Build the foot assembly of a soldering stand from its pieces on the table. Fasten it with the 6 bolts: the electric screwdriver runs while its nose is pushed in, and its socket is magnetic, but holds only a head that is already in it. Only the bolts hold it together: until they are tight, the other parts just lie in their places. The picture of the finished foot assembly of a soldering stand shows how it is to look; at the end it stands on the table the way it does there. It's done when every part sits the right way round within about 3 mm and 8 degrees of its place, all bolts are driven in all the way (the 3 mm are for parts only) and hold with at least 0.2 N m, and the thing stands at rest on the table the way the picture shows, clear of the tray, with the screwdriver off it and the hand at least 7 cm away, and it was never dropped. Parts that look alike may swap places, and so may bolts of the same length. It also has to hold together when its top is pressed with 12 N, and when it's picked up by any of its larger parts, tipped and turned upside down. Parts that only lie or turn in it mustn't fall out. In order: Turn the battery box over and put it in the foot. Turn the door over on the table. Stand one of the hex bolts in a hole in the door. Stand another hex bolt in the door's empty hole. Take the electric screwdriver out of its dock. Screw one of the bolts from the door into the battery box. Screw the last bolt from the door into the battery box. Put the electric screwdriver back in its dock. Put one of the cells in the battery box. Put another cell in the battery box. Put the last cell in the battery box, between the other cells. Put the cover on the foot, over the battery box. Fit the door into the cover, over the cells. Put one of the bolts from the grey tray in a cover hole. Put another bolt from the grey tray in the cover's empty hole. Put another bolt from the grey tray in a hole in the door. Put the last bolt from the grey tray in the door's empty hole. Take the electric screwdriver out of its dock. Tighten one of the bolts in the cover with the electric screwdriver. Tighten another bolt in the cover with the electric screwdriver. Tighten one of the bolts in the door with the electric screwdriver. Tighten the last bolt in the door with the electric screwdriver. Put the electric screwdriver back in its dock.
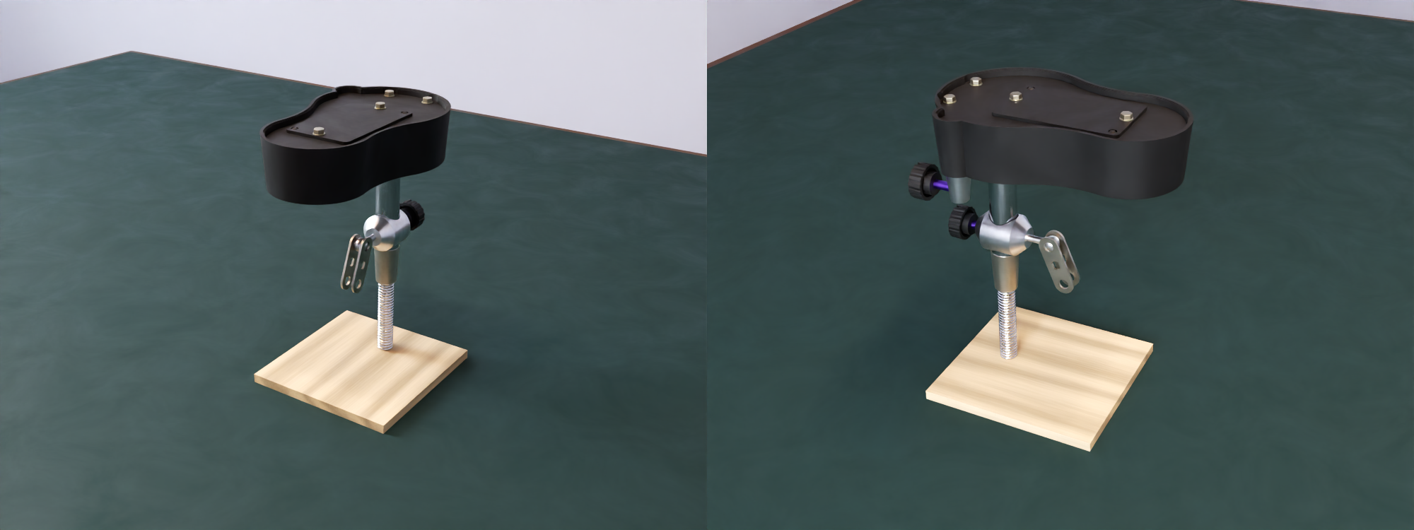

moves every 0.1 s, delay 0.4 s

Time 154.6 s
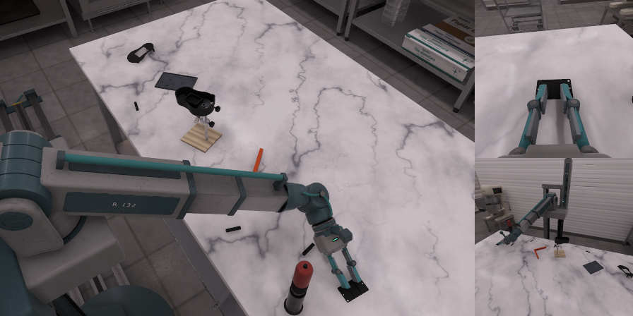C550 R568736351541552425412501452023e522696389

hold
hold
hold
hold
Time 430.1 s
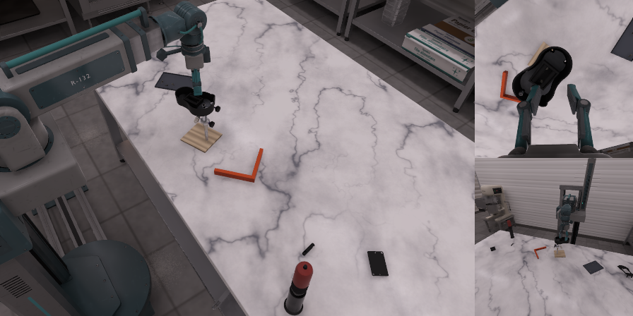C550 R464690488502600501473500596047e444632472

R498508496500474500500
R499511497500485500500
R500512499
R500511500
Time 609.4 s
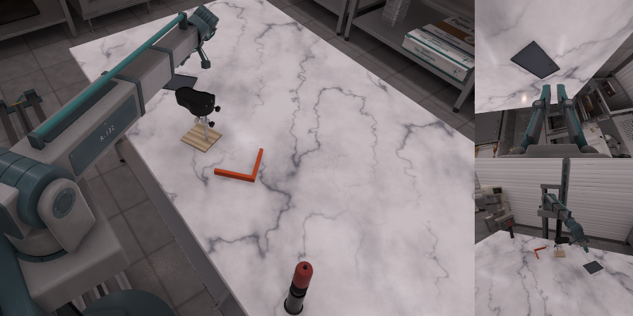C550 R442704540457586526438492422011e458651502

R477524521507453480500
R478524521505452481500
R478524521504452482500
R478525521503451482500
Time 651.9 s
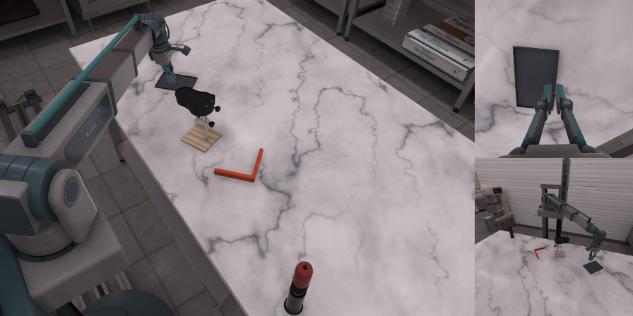C550 R434721541523597504488507401006e418661514

R518452446500498466500
R518451445499498466500
R518452444498497466500
R518456443496497465500
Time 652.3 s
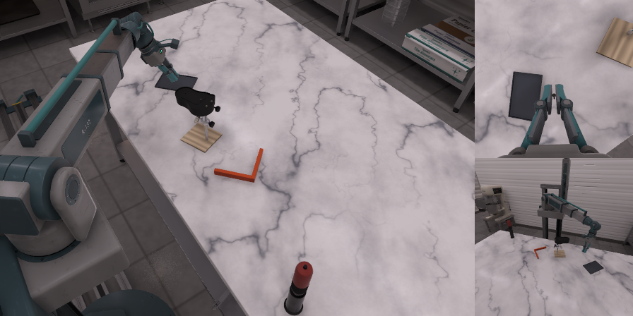C550 R440709526552585507492513401006e407655496

R518463443495497465500
R517475446494497468500
R515487452494498472500
R512500463495499479500
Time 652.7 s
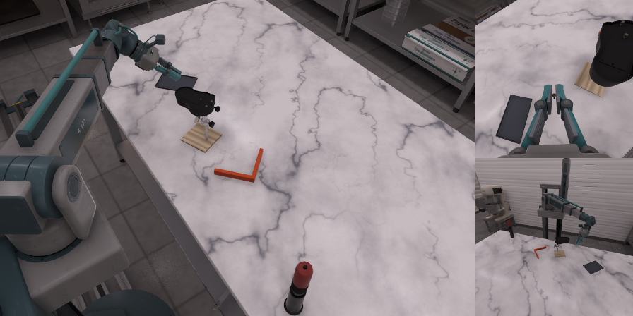C550 R447692507581559508501512401006e400654478

R509508475496499485500
R505513486
R502513494
R501509498
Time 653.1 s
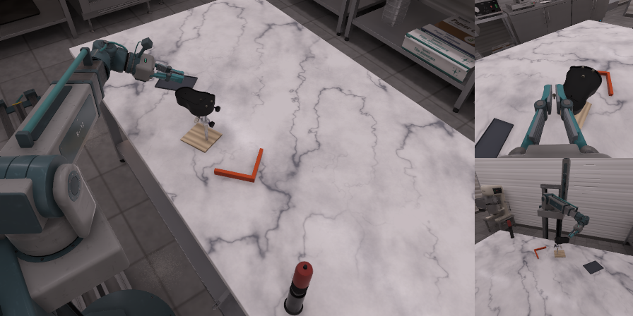C550 R451686493594534508506506400006e397662463

R500506499
hold
hold
hold
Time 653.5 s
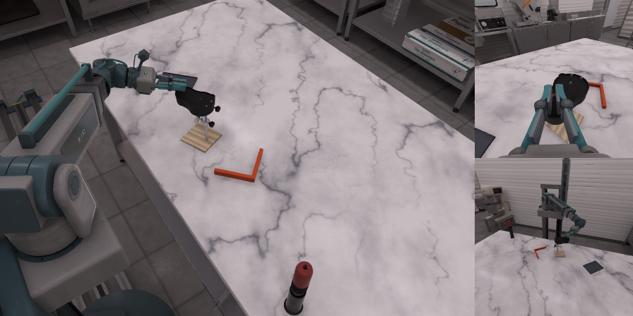C550 R453689488597525508507503400006e397668460

hold
hold
hold
hold
hold
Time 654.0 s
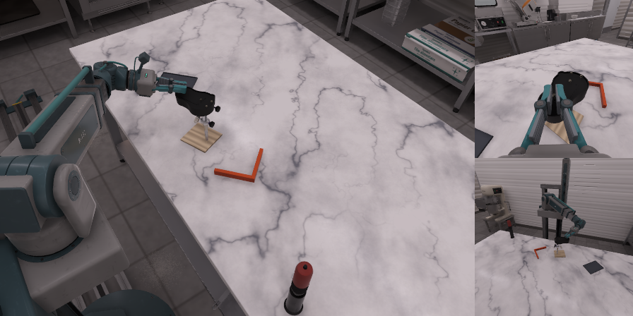C550 R453690488597525508507503400006e397669460

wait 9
R500502500
R500505500
R500507500
R500507500
hold
hold
hold
hold
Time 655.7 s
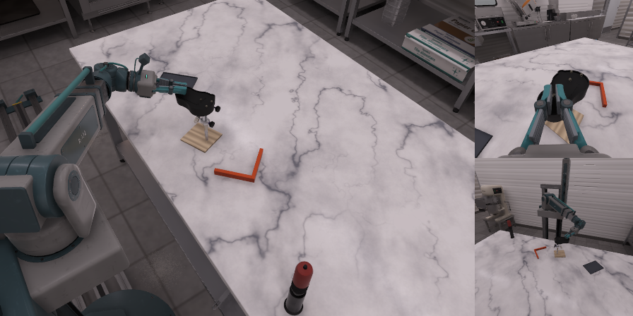C550 R453692488597525508507503400006e397670460

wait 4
R500500500500500500515
R500500500500500500507
hold
hold
hold
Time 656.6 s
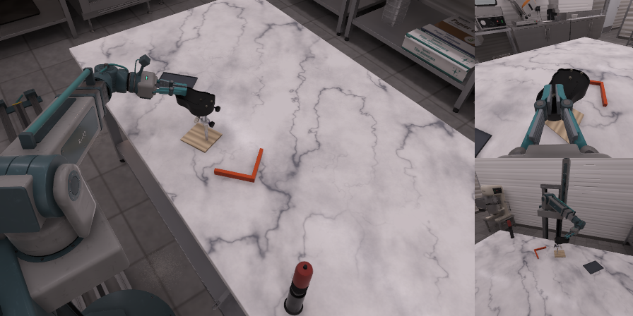C550 R453692488597525508507503400006e397670460

hold
hold
hold
hold
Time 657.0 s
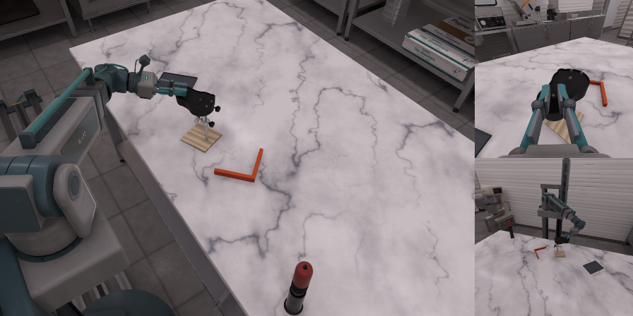C550 R453692488597525508507503400013e397670460

hold
hold
hold
hold
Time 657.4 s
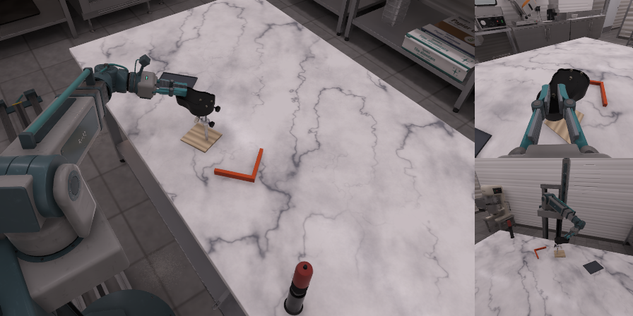C550 R453692488597525508507503400013e397670460

hold
hold
hold
hold
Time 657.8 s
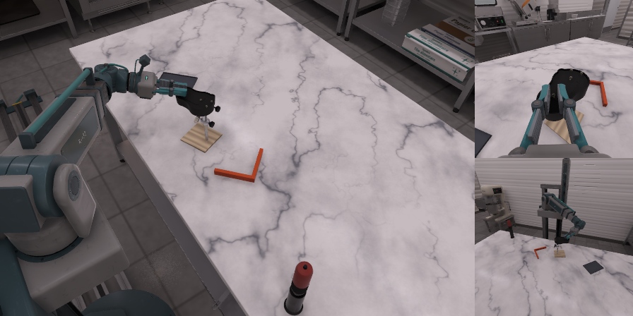C550 R453692488597525508507503400013e397670460

hold
hold
hold
hold
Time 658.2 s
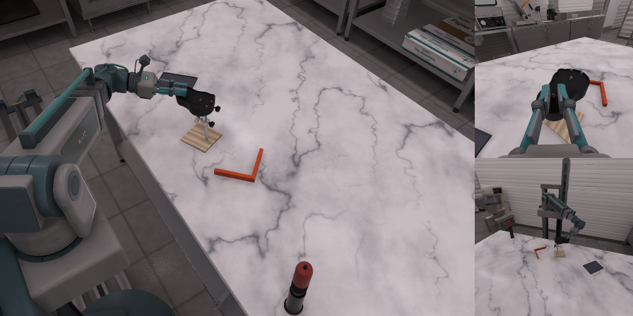C550 R453692488597525508507503400013e397670460

hold
hold
hold
hold
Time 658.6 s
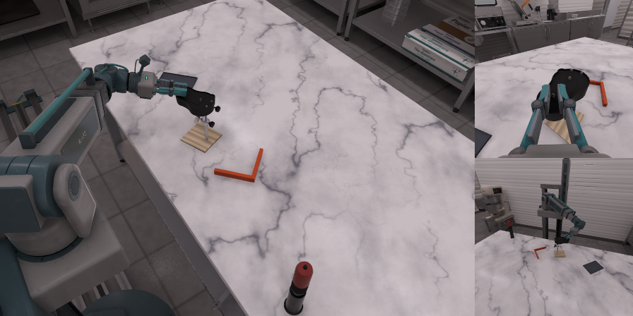C550 R453692488597525508507503400013e397670460

hold
hold
hold
hold
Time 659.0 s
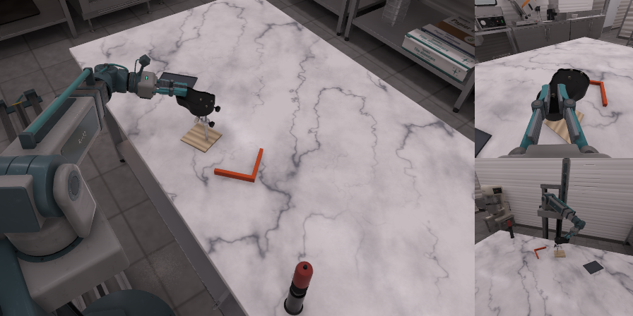C550 R453692488597525508507503400013e397670460

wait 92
R500499500
R500498500
R500495500
R501492500500500500504
R502489498501501501500
R505487494501502501505
R512488486502505504500
R520489477503508506508
R531491467505512509500
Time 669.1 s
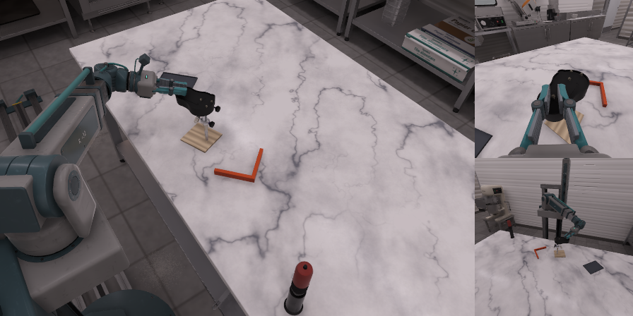C550 R453691488597525508507503400013e398669460

R539492458507515511506
R545493452509517513500
R547494449509519514506
R548495447510520514500
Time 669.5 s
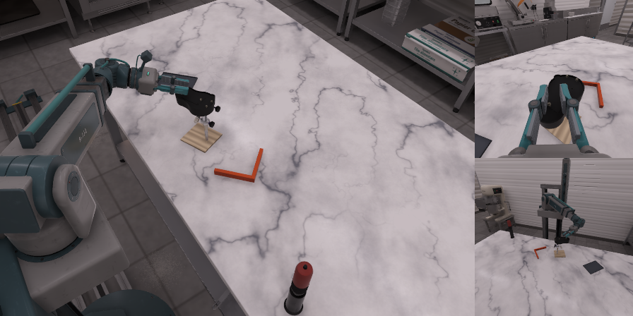C550 R457687484596529503502505400026e402663458

R547496446510521514507
R548496446510522514500
R548496447510522513506
R548495447511522513500
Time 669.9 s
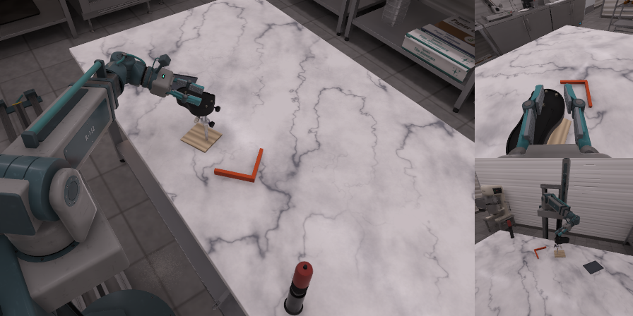C550 R472685467589544487480514403040e416655451

R548495448511522512506
R548494447511523512500
R547494447511523512505
R546494446512522511500
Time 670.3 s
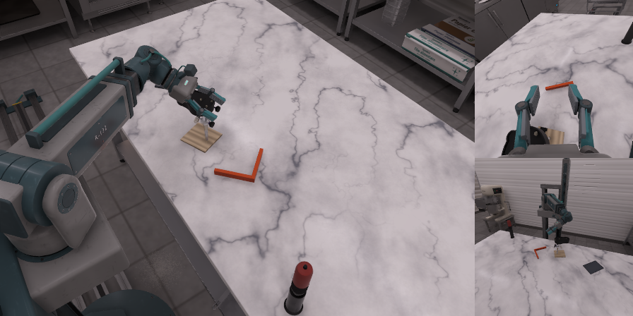C550 R485684453579557475459519411054e433647443

R543494445512522511500
R538494441512522510500
R533495438512522510500
R526494435513522509500
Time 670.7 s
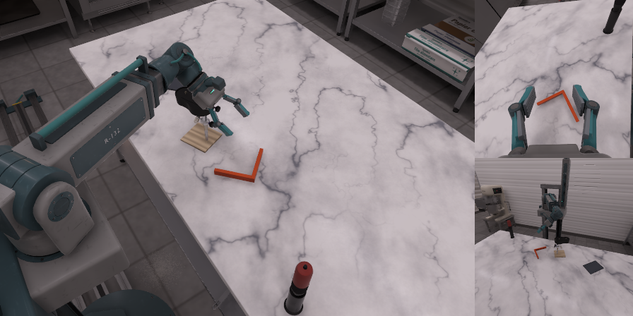C550 R500682436563570466436522426067e452640434

R522493432513521509505
R518492431513522509500
R517493431513522508500
R516494431513522508496
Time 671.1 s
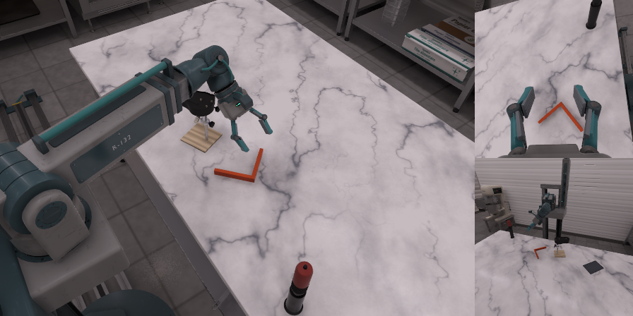C550 R512681416544582463417522449067e469634420

R516495430513522507500
R517495430513522507500
R517495430514522507500
R517495431514522506500
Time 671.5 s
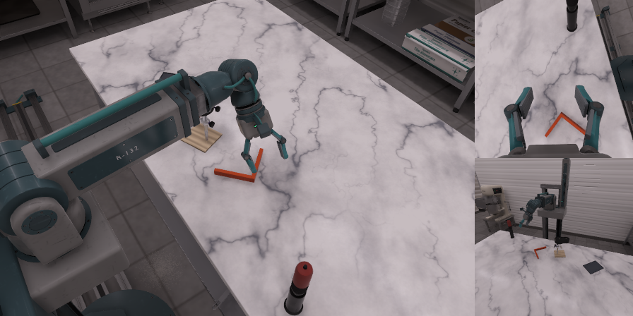C550 R517679398530589467407520469072e480628401

R517494431514522506500
R516493431514521505500
R516492431514521505500
R515494433514520504500
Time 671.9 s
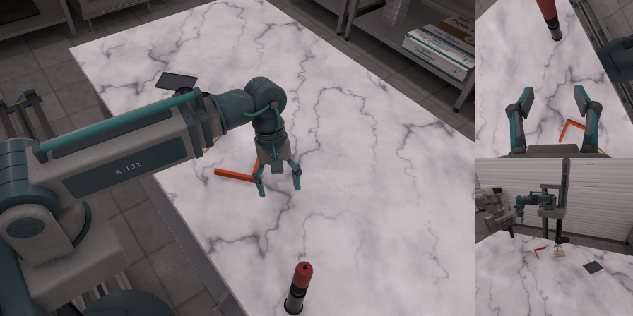C550 R522678376516596475401515494070e490624380

R515497437513518504500
R513501447511515503500
R511505459508512502500
R507507474505508501500
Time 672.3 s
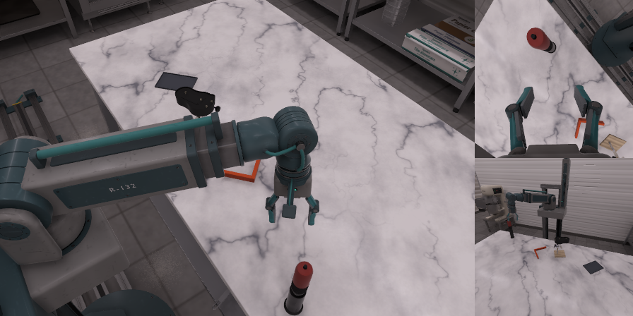C550 R527676355506599488402508519070e500621358

R504508486
hold
R501504498
R500502499
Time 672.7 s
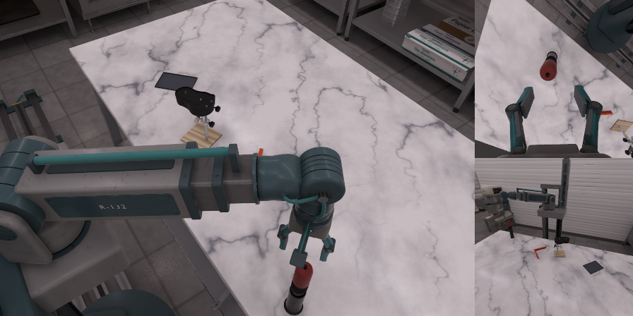C550 R531676339502600500407501536070e505621341

hold
hold
hold
hold
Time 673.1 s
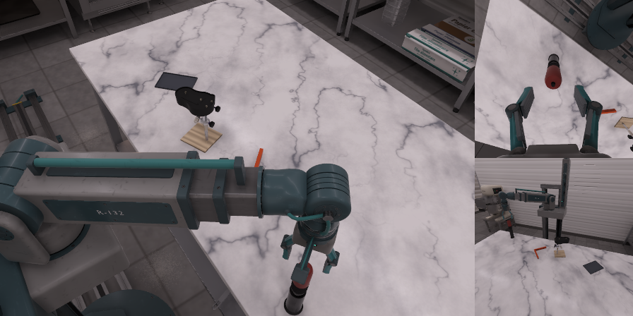C550 R531678337501600501407501537070e506622340

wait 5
R500502500
R500507499
R500514499500500500494
R500523499
R500532499500500500487
R500539499
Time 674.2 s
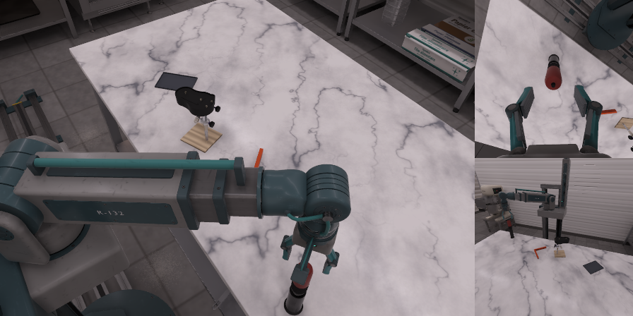C550 R531678337501600501407501537070e506623340

R500540500500500500495
R500536500
R500528501
R500518500
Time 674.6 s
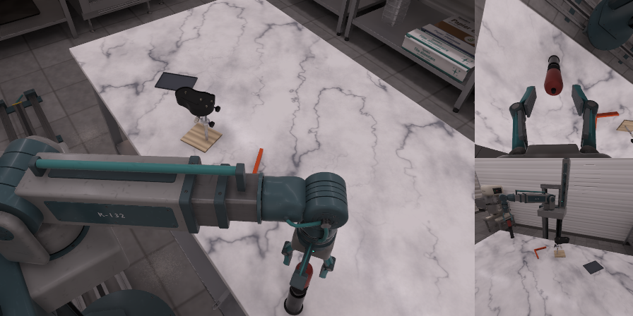C550 R531685337501600501407501537055e506630339

hold
hold
R500501500500500500503
R500501500500500500503
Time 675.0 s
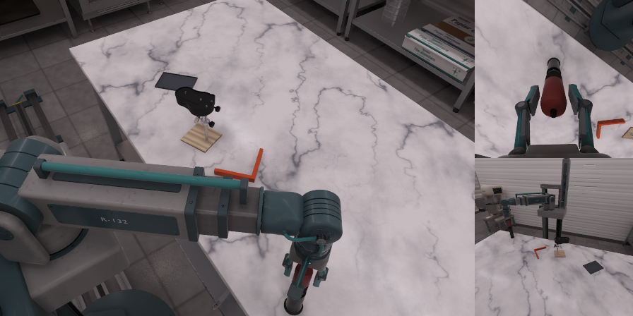C550 R531697337501600501407501537051e506638340

R500500500500500500503
R500500500500500500496
hold
hold
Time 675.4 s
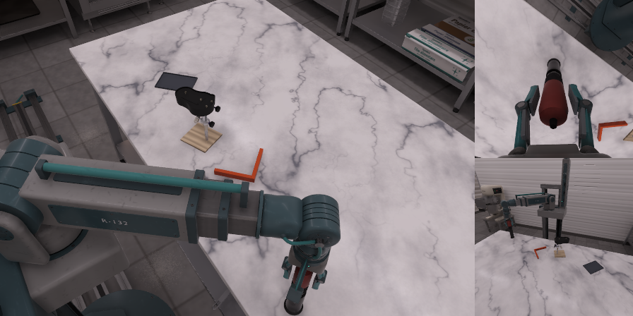C550 R531697337501600501407501537051e506638339

hold
hold
hold
hold
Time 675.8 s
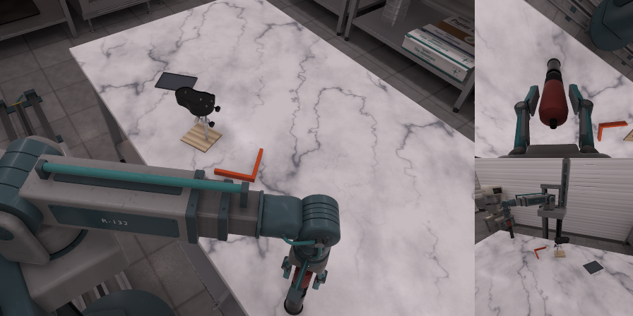C550 R531697337501600501407501537050e506638339

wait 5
R500500500500500500460
R500500500500500500460
R500500500500500500460
R500500500500500500460
R500500500500500500463
hold
hold
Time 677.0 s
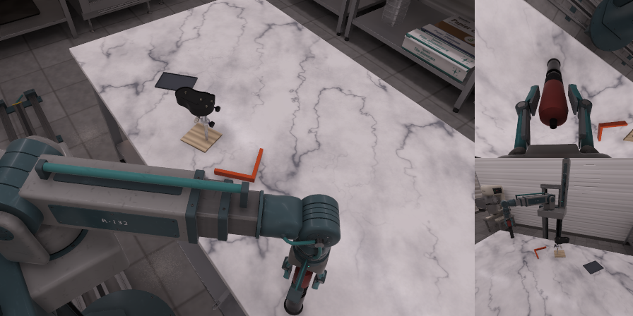C550 R531697337501600501407501537042e506638339

hold
hold
hold
hold
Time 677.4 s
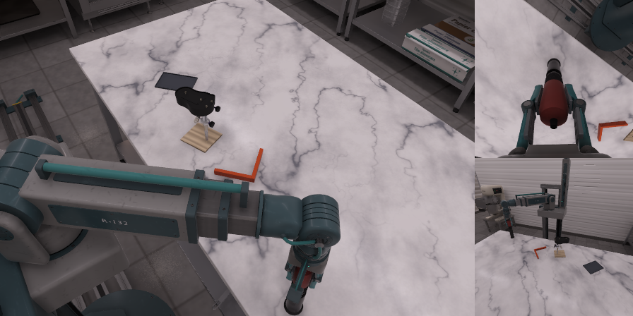C550 R531697337501600501407501537037e506638340

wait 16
R500497500
R500493501
R500484501
R499474501
R499462500
R499453500
R499448499
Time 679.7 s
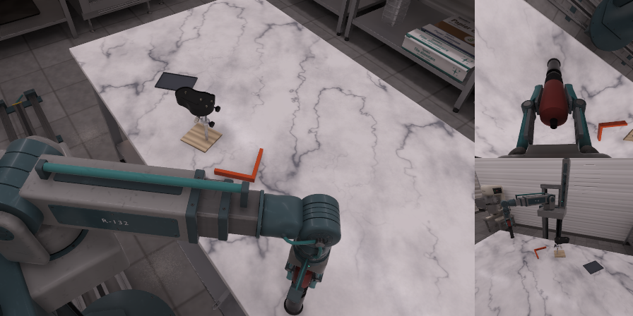C550 R531696337501600501407501537037e506637340

R499447499
R498449502
R497452507500499500500
R494458517500496500500
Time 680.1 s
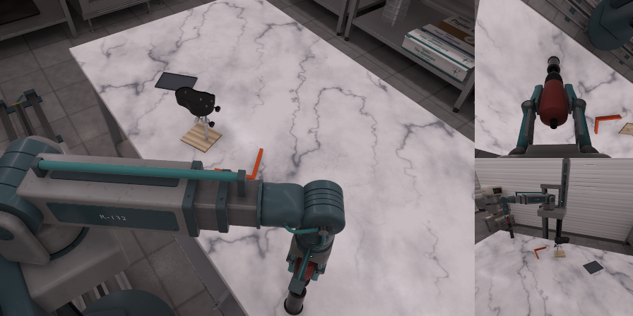C550 R531684337501600501407501537037e506627340

R489465528500494500500
R484473541500491500500
R478480553500488500500
R475485562500485500500
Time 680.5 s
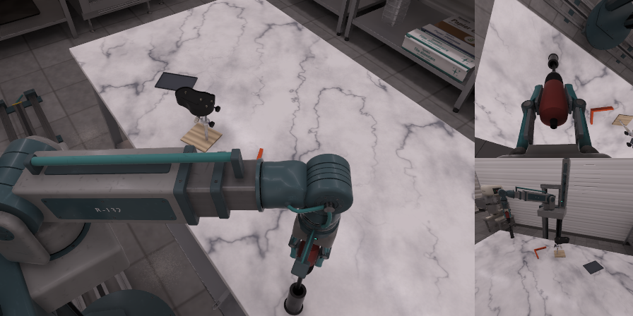C550 R530669338502600501407501536037e505615341

R472488567501484500500
R471489569501483500500
R471489569501483500500
R472490569500482500500
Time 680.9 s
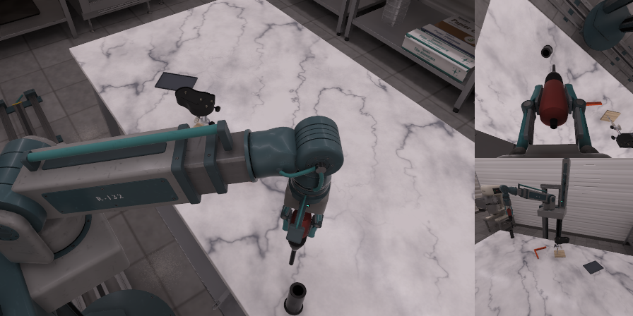C550 R525662353502600500403501525037e500609353

R472491570500482501500
R472491570501482501500
R472490570501482500500
R472490569501481500500
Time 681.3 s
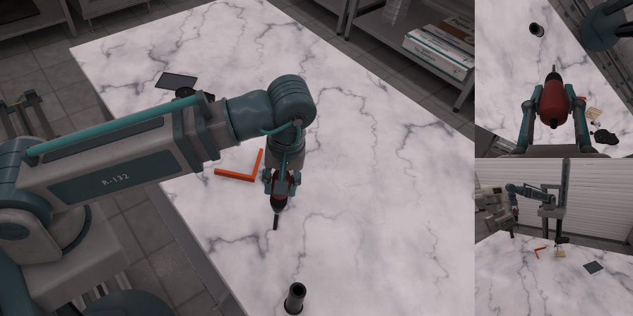C550 R515658376502600501400502505037e492607369

R472491568501481500500
R473491568500481500500
R473491569500482500500
R473490570500482500500
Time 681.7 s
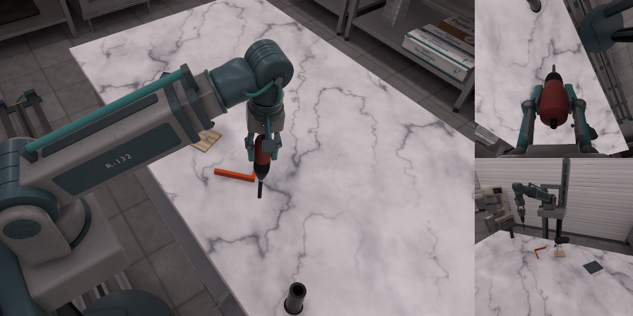C550 R508656395501600501401501488037e485605386

R473491571501483501500
R473491570501483501500
R473491570501483501500
R473490569501484500500
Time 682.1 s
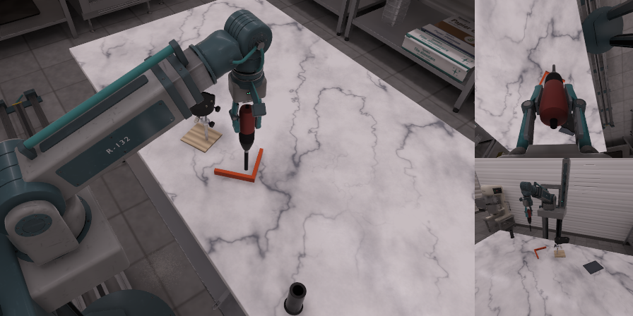C550 R498653419501600500406501467037e479603403

R473489568500484500500
R472488569500485500500
R472487570500485500500
R472487570501486500500
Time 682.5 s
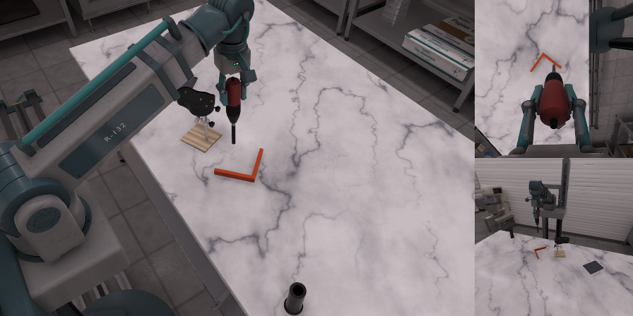C550 R491651437501600501412501453037e473601421

R473488568501487500500
R476491560501489500500
R480496551500491500500
R486500538500494501500
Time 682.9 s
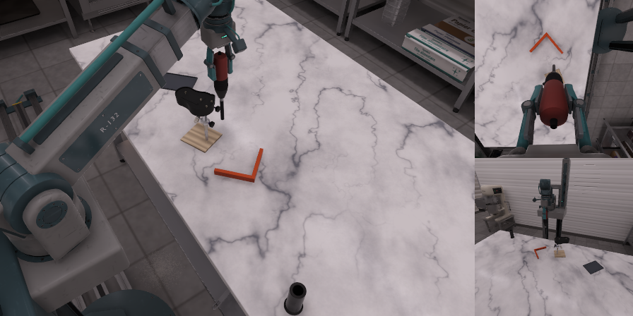C550 R483648458501600501420501439037e468597440

R491503525500496501500
R495503514
R497502507
hold
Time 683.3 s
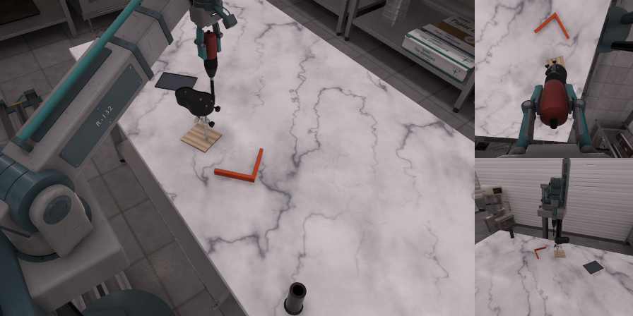C550 R476646476501600501428501431037e463595455

hold
hold
R500499500
hold
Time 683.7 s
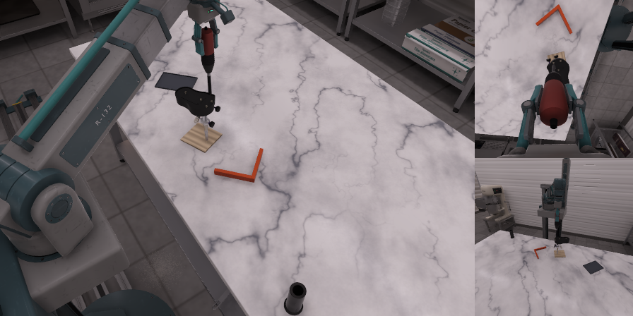C550 R475647479500600501429501430037e462596458

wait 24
R500499500
R501501499
R501504499
R502507498
R502510498
R502510498
R502509499500501500500
